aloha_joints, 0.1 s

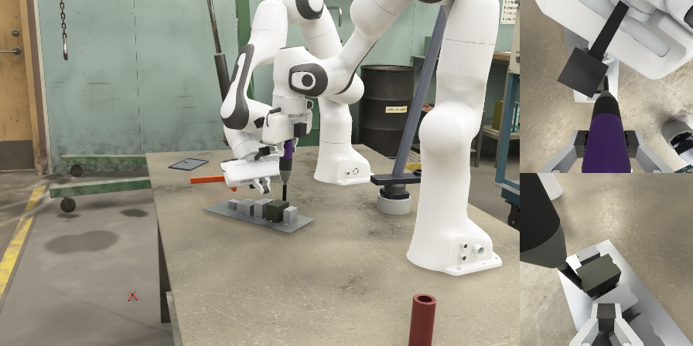R joints 3 23 29 140 90 41 25, 401 -24 842, -17 80 -57, 98 20 -2, 0. L joints 43 -5 7 146 2 39 0, 349 14 966, 0 -1 -100, -75 -66 0, 37. Camera 793 1524 1346, -23 -93 -27, -97 23 1
[0.746, -0.092, 0.129, 2.542, 0.028, 0.686, 0.007, 0.46, 0.049, 0.407, 0.511, 2.447, 1.575, 0.709, 0.433, 0.00]

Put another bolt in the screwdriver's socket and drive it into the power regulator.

[0.744, -0.089, 0.131, 2.544, 0.017, 0.683, 0.016, 0.00, 0.048, 0.407, 0.511, 2.447, 1.575, 0.710, 0.433, 0.00]
